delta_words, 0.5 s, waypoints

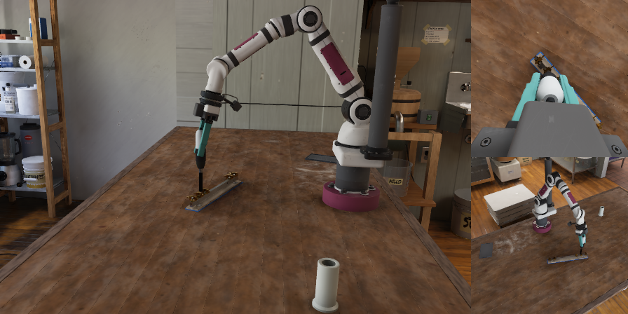R -98 305 1233, -22 97 -9, -32 2 95, 30. Camera 470, 1 25 97, 100 -2 0

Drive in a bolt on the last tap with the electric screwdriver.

R left 16 up 5 near 43 tipaway 1 ccw 2 tipleft 1 close 9
